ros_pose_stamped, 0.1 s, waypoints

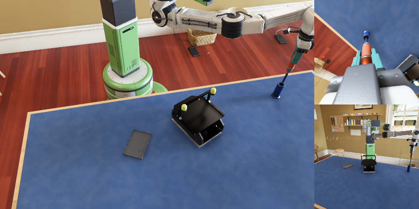R 928 322 1026, 0 0 -100, 47 -88 0, 30. Base. Camera 1205 -844 1819, -49 44 -75, 67 74 0
pose: {position: {x: 0.9282, y: 0.3224, z: 1.0265}, orientation: {x: -0.970, y: -0.244, z: 0.000, w: 0.002}}
gripper: {position: 0.0300}
base: {forward: 0.0000, left: 0.0000, turn_left: 0.000}

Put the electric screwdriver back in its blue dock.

pose: {position: {x: 0.9278, y: 0.3218, z: 1.0200}, orientation: {x: -0.970, y: -0.244, z: -0.001, w: 0.001}}
gripper: {position: 0.0004}
base: {forward: 0.0001, left: 0.0005, turn_left: 0.000}
